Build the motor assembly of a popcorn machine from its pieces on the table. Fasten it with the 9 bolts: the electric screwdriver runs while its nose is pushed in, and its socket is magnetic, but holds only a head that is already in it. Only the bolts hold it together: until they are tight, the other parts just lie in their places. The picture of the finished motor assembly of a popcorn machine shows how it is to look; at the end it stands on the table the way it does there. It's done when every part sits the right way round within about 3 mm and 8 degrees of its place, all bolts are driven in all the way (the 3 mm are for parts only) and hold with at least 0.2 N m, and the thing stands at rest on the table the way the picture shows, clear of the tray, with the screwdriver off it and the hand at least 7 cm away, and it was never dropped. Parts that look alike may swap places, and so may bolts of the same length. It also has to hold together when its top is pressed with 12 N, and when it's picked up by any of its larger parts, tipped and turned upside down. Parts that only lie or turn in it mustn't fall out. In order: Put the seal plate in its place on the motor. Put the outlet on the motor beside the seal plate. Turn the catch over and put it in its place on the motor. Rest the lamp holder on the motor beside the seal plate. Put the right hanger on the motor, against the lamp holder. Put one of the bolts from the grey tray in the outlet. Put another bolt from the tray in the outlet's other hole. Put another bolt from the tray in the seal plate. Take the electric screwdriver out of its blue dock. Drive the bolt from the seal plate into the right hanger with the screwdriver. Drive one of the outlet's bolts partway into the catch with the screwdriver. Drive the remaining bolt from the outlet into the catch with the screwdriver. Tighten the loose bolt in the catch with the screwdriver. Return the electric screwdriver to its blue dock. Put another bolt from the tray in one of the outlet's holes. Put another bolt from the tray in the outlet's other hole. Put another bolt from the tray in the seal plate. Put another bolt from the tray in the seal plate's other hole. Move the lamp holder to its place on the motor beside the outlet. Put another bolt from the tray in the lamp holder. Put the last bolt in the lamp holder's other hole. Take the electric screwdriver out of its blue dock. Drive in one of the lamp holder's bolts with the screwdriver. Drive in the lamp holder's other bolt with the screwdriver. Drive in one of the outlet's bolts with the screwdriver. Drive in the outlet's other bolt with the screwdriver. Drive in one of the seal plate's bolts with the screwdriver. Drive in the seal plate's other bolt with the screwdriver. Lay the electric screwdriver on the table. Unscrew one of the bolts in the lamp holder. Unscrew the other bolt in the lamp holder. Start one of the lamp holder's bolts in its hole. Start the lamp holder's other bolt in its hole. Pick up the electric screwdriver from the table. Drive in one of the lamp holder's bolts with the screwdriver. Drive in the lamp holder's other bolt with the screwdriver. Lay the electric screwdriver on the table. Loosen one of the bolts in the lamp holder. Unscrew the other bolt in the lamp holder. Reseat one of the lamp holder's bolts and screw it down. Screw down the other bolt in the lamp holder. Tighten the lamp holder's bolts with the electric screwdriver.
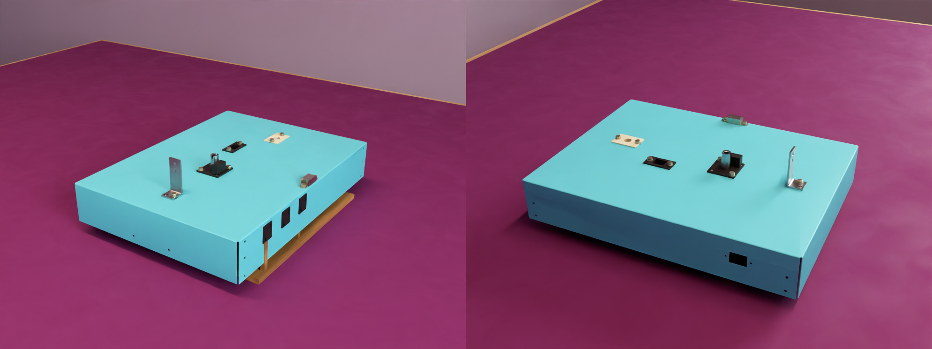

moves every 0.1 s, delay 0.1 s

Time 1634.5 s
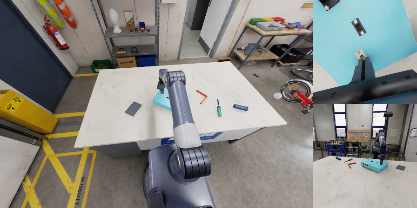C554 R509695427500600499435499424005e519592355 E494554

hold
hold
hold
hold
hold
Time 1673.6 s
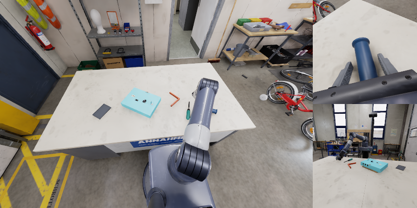C554 R625708383568567472463499407061e566601350 E494554

R500499499501500500460
R500499499500500500460
R500499501500500500460
hold
hold
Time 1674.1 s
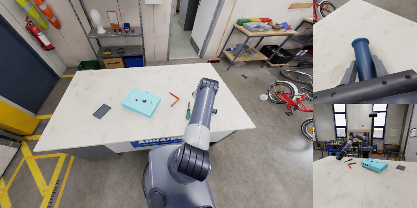C554 R625708383569567473464499407041e566601350 E494554

hold
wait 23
R500490500
R499478500
R493464499503500500500
R485453498506498500500
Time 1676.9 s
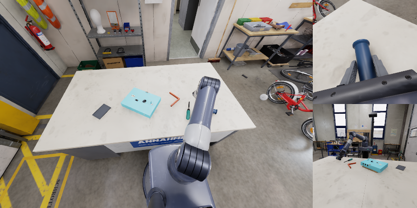C554 R624704382568569473464499407041e565598349 E494554

R471454498510495504500
R458469494513492508500
R454481493516493512500
R517509502494504497500
hold
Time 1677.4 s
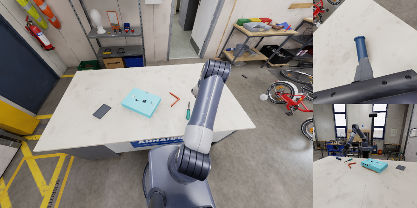C554 R613688381564576488470511405000e560575343 E494554

R517512501494503497500
hold
hold
R500500499
hold
hold
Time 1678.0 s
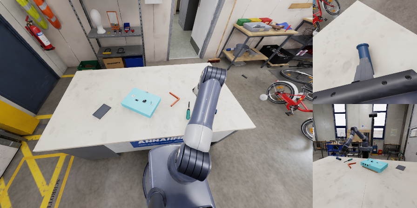C554 R617691382566573483468507406000e562580345 E494554

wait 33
R500499499500500500540
R500499499500500500540
R500500499500500500540
R500500499500500500540
R500499499500500500540
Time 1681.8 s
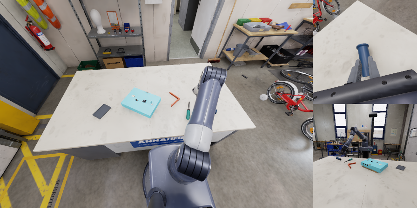C554 R617692382566573483468507406027e562580345 E494554

R500499499500500500540
R500499499500500500534
hold
hold
hold
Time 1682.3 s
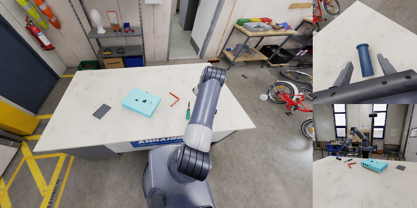C554 R618691382566573483468507406068e562580345 E494554

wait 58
R499499499500500500503
R492500500500500499500
R483502500499501499493
R473503502498501499500
R466504503497501498500
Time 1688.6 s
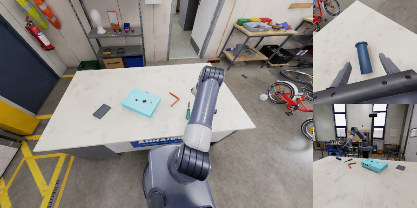C554 R612692382567572481467506406066e557581347 E494554

R464505504496502497500
R465504504496502498500
R469503502497501498500
R475503502498501498500
R480503502498501499500
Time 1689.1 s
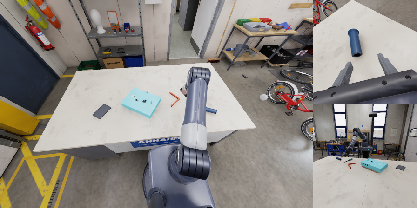C554 R594694384569568475465502406066e545585351 E494554

R485501502
R492500500
hold
R500499499
hold
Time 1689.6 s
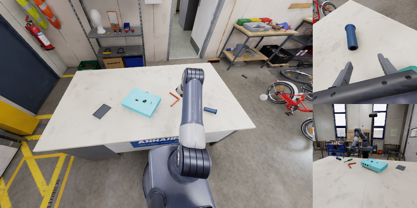C554 R589695385569567474464500407066e543586352 E494554

hold
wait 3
B500494500
B500480500
B500465500
B499458500
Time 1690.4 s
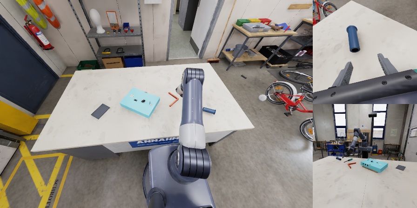C554 R594694383570567474464501407066e546586350 E494554

B499461500
B500473500
B500489500
hold
hold
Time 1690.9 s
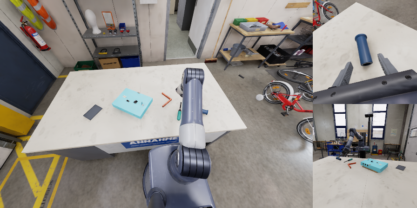C554 R591694383569567473464500407066e545585350 E494554

hold
hold
hold
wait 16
R501501499
R505507500
